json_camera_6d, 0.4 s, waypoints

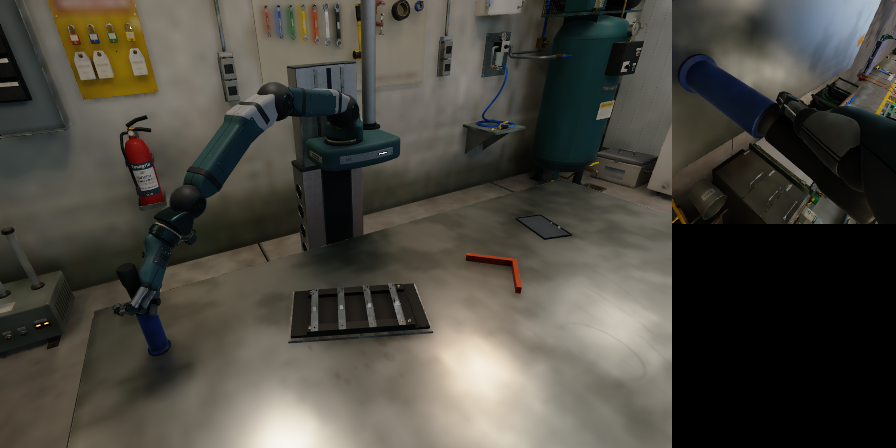R -446 147 739, -84 54 2, 41 66 -63, 0, tips 63 97 79, 23 81 105, 5 84 111. Base. Camera 600, -5 -88 -47
{"arm": {"position": [-0.446, 0.147, 0.739], "rotation": [0.355, 0.523, 0.775, 0.410, 0.658, -0.632], "gripper": 0.000, "thumb": [0.063, 0.097, 0.079], "index": [0.023, 0.081, 0.105], "middle": [0.005, 0.084, 0.111]}, "base": [0.000, 0.000, 0.000]}

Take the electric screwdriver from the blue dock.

{"arm": {"position": [-0.446, 0.141, 0.749], "rotation": [0.300, 0.424, 0.855, 0.453, 0.725, -0.519], "gripper": 0.000, "thumb": [0.066, 0.094, 0.080], "index": [0.023, 0.081, 0.105], "middle": [0.005, 0.085, 0.111]}, "base": [0.000, 0.000, -0.001]}
